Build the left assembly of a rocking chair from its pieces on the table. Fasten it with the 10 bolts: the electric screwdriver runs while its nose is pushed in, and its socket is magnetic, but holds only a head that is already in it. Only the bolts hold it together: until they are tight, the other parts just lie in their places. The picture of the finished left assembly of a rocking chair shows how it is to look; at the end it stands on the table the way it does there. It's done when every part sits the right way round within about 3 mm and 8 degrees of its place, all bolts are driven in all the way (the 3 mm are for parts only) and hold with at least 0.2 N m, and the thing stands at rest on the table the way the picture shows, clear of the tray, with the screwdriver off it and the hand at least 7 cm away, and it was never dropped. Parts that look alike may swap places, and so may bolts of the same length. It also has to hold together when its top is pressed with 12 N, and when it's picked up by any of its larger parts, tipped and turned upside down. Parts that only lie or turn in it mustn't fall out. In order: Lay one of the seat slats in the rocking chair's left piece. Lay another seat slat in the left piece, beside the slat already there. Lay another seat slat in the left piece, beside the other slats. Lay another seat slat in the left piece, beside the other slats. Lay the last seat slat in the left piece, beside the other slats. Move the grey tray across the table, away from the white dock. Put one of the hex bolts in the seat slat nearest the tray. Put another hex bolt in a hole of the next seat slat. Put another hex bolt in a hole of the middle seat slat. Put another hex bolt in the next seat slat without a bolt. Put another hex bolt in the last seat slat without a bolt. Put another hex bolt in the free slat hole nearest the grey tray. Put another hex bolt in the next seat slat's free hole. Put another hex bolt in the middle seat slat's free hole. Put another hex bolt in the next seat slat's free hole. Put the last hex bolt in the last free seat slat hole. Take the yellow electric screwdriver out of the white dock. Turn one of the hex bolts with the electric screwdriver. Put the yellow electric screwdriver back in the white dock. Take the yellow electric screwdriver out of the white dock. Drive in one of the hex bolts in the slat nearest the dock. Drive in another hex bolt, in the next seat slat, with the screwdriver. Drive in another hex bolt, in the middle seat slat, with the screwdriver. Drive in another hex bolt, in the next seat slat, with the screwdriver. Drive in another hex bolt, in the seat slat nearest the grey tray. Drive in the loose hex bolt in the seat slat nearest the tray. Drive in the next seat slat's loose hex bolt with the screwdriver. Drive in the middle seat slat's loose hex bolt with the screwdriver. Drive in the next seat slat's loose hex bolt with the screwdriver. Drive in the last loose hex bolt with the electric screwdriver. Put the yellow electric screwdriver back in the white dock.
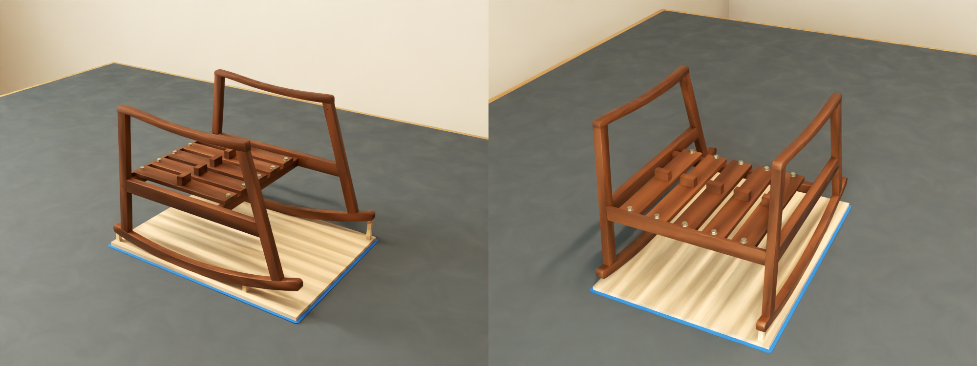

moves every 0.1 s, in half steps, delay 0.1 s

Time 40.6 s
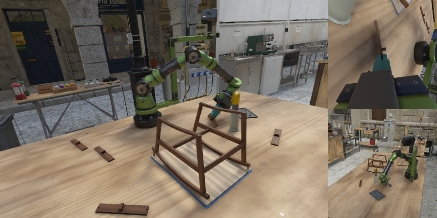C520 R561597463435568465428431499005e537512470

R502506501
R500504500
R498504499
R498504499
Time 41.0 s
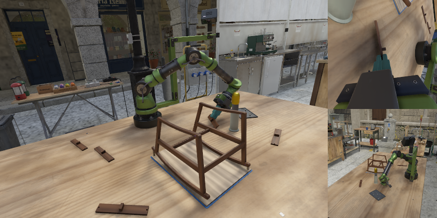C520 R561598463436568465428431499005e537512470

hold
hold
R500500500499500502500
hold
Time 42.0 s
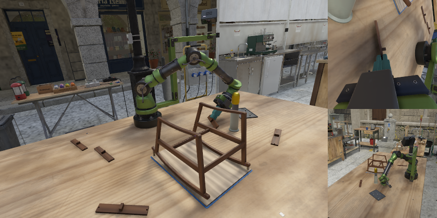C520 R561599463435567465428430499005e538513470

hold
hold
hold
hold
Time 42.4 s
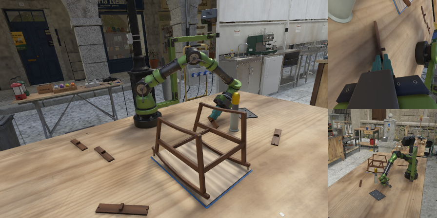C520 R561599463435567465428430499009e538513470

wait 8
R502500501
R505500503
R509500505
R511498506
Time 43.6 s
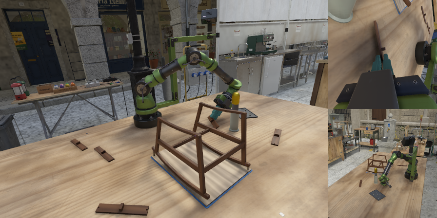C520 R562599463435567465428430499009e538514471

R512496506
R514494507
R516494508e504510500
R518494509
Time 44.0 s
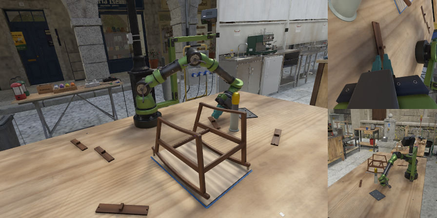C520 R565598465435567465428430499009e539516472

R516496508e505512498
R512498506
R509498505
hold
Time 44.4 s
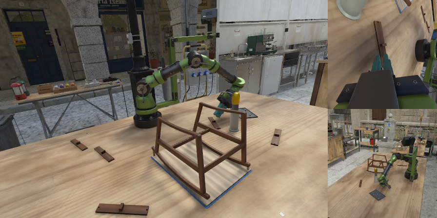C520 R568597466435567465428430499009e540518472

hold
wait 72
R498492495505494498500
R496484491512486499500
R493482487525472499500e479464471
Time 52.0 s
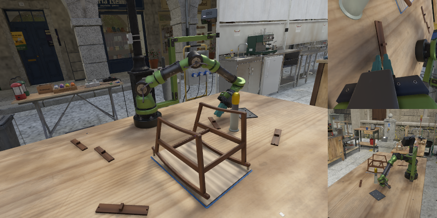C520 R568595466437569465428431495009e539515471

R490486484534462500500
R490488481538456500500
R490490481540454501512
R490494481539454498500
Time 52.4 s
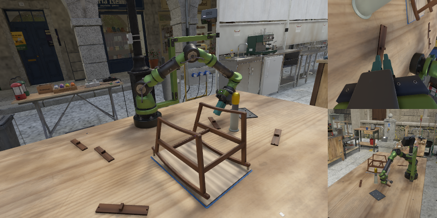C520 R566593462447578466435437457009e532506463

R489498483539454498500
R489500483539456498500
R489502486540456496500e460478450
R492504489541454494500
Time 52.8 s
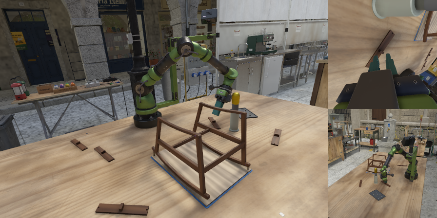C520 R563592459459588475455457422021e523499453

R493506492539454493500
R495508493538456493500
R494510495537458490500
R495512497531464492500
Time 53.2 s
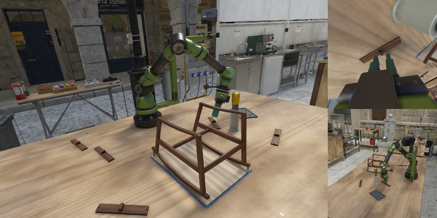C520 R562594457471595490485485402021e515497443

R498510499524472492500
R500508500513486496500
R500506500505496498500
R500504500
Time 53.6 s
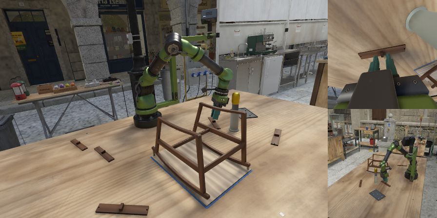C520 R562596457476597500501500400021e513498439

hold
hold
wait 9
R500506500
R500514500
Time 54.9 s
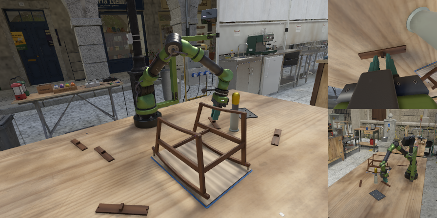C520 R562596457476597500501500400021e513498439

R500516500
R498514499e506512492
R497510501
R500508500
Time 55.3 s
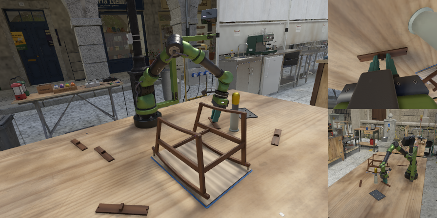C520 R561599457476597500501500400021e514500438

hold
R500502500
R499502502500500500478
hold
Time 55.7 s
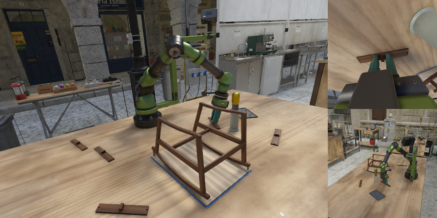C520 R561600457476597500501500400021e514500437

R500500500
R501500498
hold
hold
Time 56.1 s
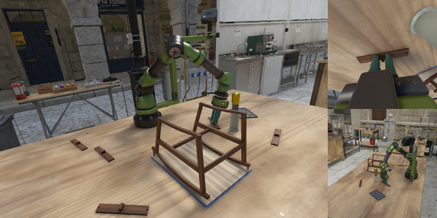C520 R562600457476597500501500400007e514500437

hold
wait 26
R500494500
R501482503
R497462496499498502500
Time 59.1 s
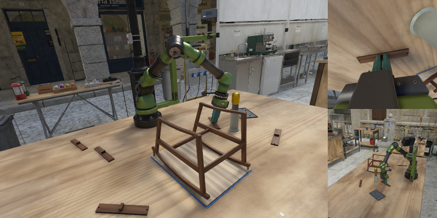C520 R561599457476597500501500400006e514499438

R492438485
R485420472497496501500
R476412463495494502500
R469412455494490503500e445456519
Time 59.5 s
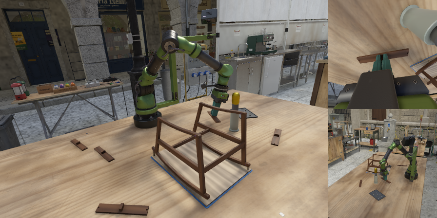C520 R559585453476597498504498400006e505490442

R468414449493488505500
R466416444493486505500
R463420440491486504500
R459426436494486503500
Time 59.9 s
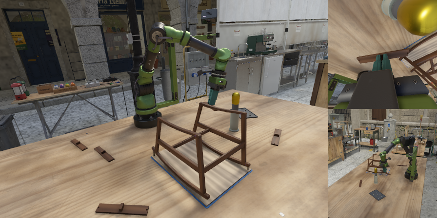C520 R552566441474596490513494401006e493482447

R459428431495486504500
R456430428495486504500
R455438422495484504500
R455450418498484504500
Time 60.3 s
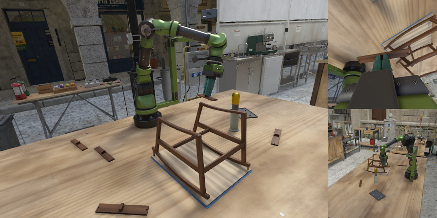C520 R542551426473595484524490403006e484477454

R452464414501486503500
R450480409501486503500
R452494405502484501500e481504476
R456508403502484501500
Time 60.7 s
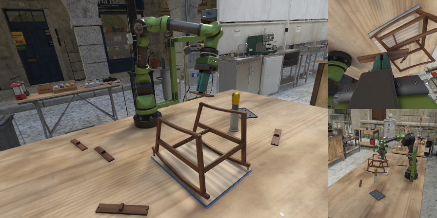C520 R532544407473595481535491407006e479476452

R459520405504484500500
R462528408504484500500
R467536411505486498500
R471542413505486498500
